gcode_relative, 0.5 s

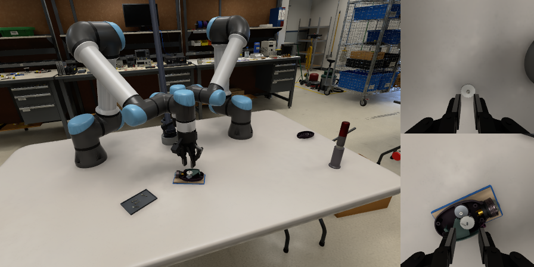R 380 17 87, 1 0 -100, -72 -69 -1, 32. L 148 38 57, 1 0 -100, -99 11 -1, 18. Camera 1144 -149 581, -87 25 -43, 30 95 -4

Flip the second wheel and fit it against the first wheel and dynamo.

T2 G91 G1 X-0.1 Y0.7 Z-2.0 A0.0 B0.1 C-19.7 S18.0
